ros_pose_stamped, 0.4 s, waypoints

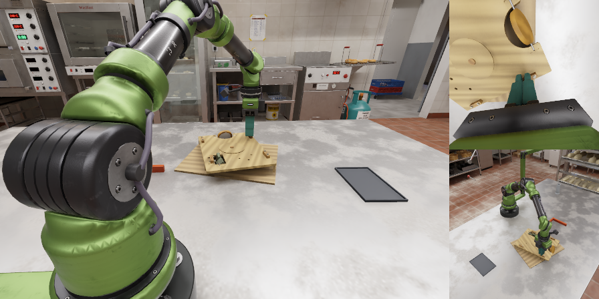R 509 -228 59, 0 -1 -100, 99 -16 0, 5. Camera -174 -122 314, 90 -2 -43, -3 -100 -1
pose: {position: {x: 0.5087, y: -0.2284, z: 0.0585}, orientation: {x: 0.761, y: 0.649, z: -0.001, w: 0.002}}
gripper: {position: 0.0050}

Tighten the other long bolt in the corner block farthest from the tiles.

pose: {position: {x: 0.5093, y: -0.2285, z: 0.0575}, orientation: {x: 0.791, y: 0.611, z: -0.002, w: 0.002}}
gripper: {position: 0.0110}
